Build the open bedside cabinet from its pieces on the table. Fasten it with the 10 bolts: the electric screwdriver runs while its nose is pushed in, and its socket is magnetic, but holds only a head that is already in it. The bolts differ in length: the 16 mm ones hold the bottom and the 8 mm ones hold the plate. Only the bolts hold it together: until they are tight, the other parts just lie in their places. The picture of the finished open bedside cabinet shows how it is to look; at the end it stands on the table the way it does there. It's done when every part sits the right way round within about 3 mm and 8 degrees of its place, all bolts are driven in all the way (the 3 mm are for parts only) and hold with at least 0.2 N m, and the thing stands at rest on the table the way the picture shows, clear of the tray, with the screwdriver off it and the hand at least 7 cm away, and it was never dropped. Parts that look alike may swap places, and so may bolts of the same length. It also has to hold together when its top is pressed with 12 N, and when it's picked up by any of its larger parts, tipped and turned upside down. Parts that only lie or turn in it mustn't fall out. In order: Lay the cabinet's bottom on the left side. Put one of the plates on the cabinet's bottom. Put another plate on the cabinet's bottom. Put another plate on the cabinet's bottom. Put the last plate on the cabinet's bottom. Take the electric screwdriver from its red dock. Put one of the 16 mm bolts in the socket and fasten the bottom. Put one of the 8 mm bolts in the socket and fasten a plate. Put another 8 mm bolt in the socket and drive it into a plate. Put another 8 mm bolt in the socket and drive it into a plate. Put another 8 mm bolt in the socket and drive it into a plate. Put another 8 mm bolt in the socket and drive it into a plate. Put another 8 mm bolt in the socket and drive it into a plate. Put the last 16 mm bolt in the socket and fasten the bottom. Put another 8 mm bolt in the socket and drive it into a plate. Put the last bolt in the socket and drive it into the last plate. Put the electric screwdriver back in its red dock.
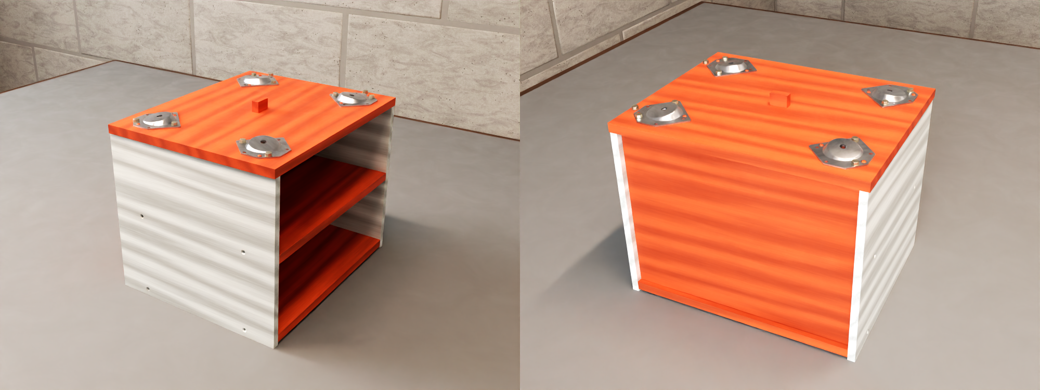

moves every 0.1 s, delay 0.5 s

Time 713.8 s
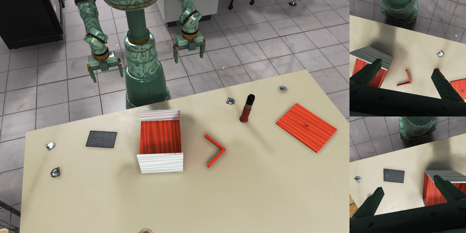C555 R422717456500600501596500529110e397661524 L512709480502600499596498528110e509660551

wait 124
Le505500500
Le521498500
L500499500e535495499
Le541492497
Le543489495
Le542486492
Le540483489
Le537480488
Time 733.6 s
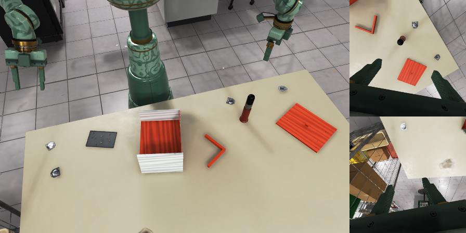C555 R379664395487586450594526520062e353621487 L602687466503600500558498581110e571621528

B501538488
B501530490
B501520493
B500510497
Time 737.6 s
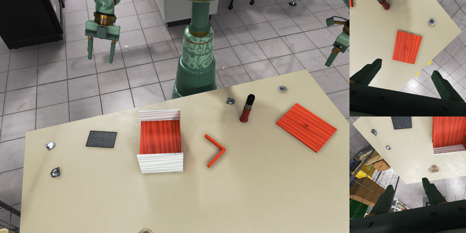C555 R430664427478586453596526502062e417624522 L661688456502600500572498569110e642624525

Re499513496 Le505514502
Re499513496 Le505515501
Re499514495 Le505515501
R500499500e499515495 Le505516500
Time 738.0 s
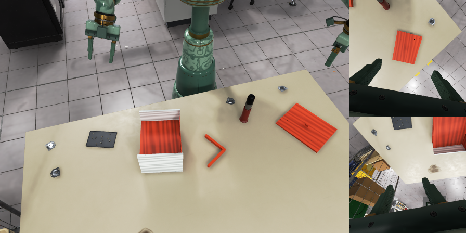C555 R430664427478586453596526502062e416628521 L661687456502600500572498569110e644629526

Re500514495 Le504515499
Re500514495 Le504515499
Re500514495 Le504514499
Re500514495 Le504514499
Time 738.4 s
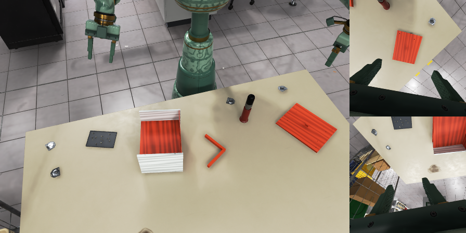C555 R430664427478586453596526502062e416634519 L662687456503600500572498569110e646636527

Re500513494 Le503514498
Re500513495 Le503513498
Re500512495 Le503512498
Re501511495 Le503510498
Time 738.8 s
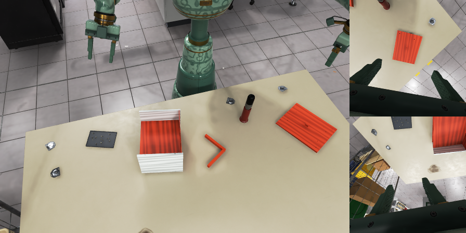C555 R430664427478586453596526502062e415640517 L662687456503600500572498569110e648642527

Re501511495 Le502509498
R500501501
Re500508496 Le502508498
hold
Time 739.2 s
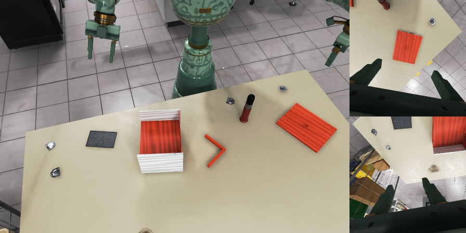C555 R430664427478586453596526502062e415646515 L662687456502600500572498569110e650648526

Re501509495 L500502501e502508498
hold
hold
R500499500 Le501503499
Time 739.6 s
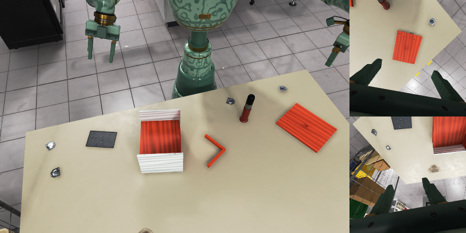C555 R430664427478586453596526502062e416649513 L662687456502600500572498569110e651651526

hold
hold
hold
hold
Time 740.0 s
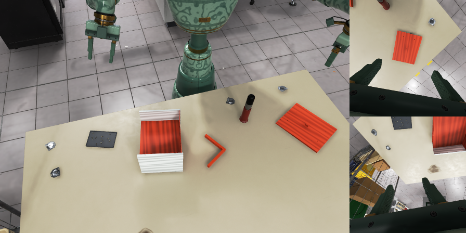C555 R430664427478586454596526502062e416652512 L662688456502600500572498569110e651653525

hold
hold
hold
hold
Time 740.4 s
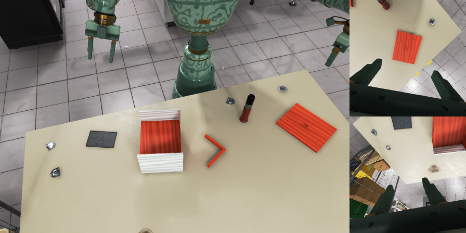C555 R430664427478586453596526502062e416653512 L662687456502600500572498569110e651654525

R500503501 L500503500
R500508501 L500508500e504503502
R500512500e496508501 L500512501
R500516500 L500516501
R499519500e496515501 L500519500e504515502
R499525501e497523499 L500524500e506521501
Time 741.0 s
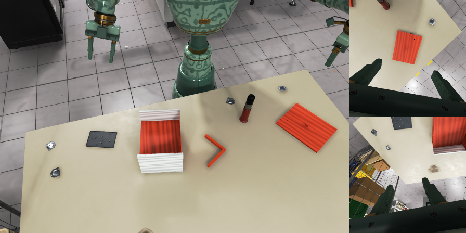C555 R430665427478586453596526502062e416653512 L662688456502600500572498569110e651654525

R500529500e496527498 L500528501e507526501
R500530499e495528498 L500530500e508528500
R500532500e494531497 L500533500e508531500
R500534501e493534496 L500535500e510535499
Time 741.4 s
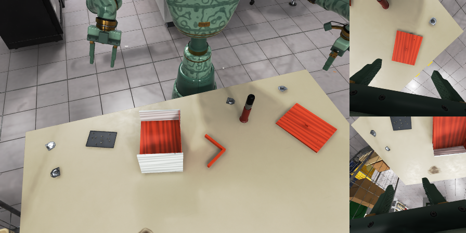C555 R430671427478586453596526502062e415658512 L661695456502600500572498569110e653659526

R500537501e491536495 L500536500e512537499
R500538500e489538494 L500537500501500500500e514539499
R500538500e487539492 L501538500e517541498
R500538500501500500500e485539490 L500538499e520542498
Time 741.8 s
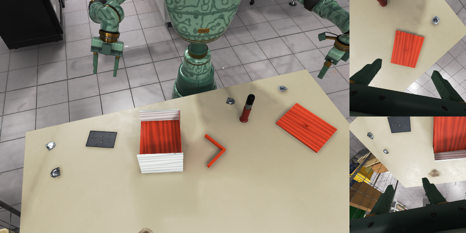C555 R430685427478586453596526502062e414670513 L661709456502600500572498569110e654670527

R500537500e483539489 L500537500e523543498
R500536500e481540488 L500536500e526543498
R500533501e479539487 L500533499e528542497
R500531501e477538486 L500531499e530542496
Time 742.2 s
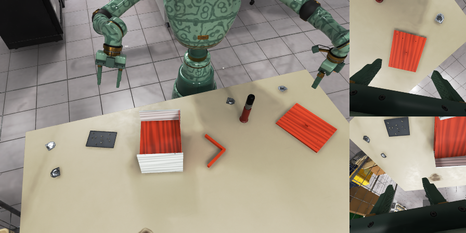C555 R430702427478586453596526502062e414684514 L662725456502600500572498569110e654684527

R500528500e475535484 L500527499e531539496
R500525501e474532484 L500524500e532537496
R500520501e474529484 L500520500e533533496
R500516501e475525484 L500516500e532529496
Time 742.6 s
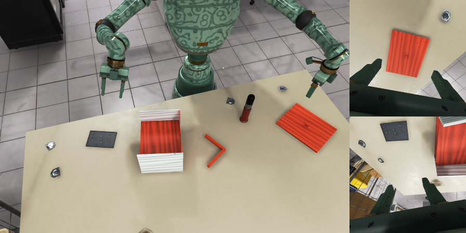C555 R430717427478586454596526503062e414698514 L662741456503600500572498569110e655697528

R500512501e476521484 L500512499e531524496
R499507501499500500500e477515486 L500507500e528519497
Re479510488 L500502500e525513497
Re483506489 L500500500500500500500e522509497
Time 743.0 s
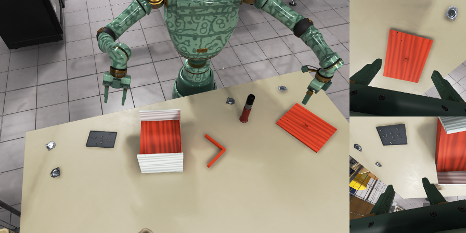C555 R430728427478586454596526502062e412707514 L661752456503600500572498569110e656707528

R500499501e486504490 Le518506498
Re490502492 Le513504498
Re492501494 L500499500e509503498
hold
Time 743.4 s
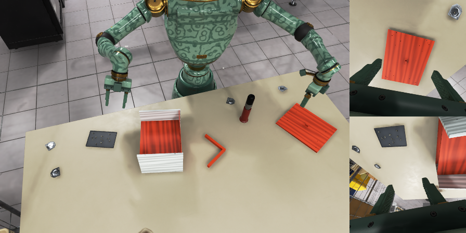C555 R430732427478586453596526502062e409712513 L661755456503600500572498569110e660712528

hold
hold
hold
hold
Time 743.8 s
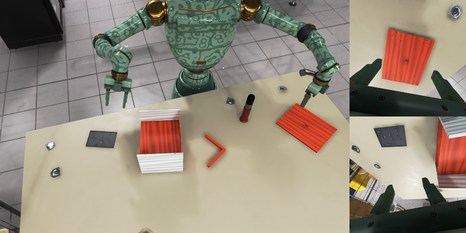C555 R430732427478586453596526502062e406713511 L661755456503600500572498569110e664713528

hold
hold
hold
hold
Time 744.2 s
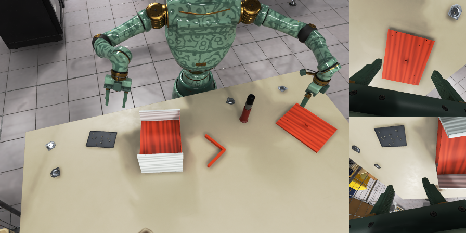C555 R430731427478586453596526502062e406712511 L661755456503600500572498569110e664713528

hold
hold
hold
hold
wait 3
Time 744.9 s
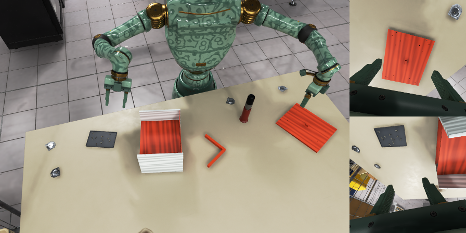C555 R430732427478586454596526502062e406713510 L661755456503600500572498569110e664713528

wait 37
L501503500500500500460
L504510498500500500460
L507519495500500500460
L510529491500500500460
L512536488500501500460
L513539486
L513540486
L512539488
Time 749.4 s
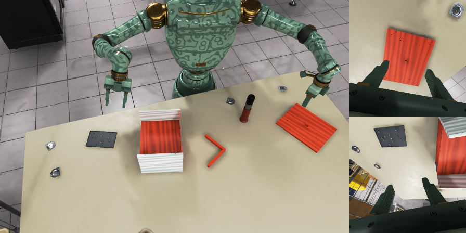C555 R430732427478586453596526502062e406713511 L663760455503600500572498569070e663715527

L510535491
L507532493
L504528495
L502521498
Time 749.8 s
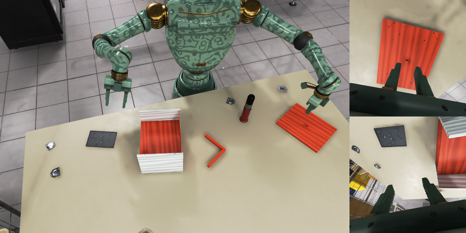C555 R430732427478586453596526502062e406713511 L669776449502600501573498569030e658722520

L501516499
L500512500
L500510500
L501508500
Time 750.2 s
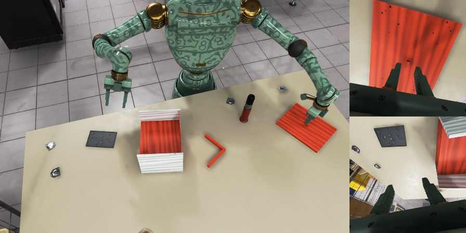C555 R430732427478586453596526502062e406713511 L672791446502600501573498569030e652727515

L500506500
hold
hold
hold
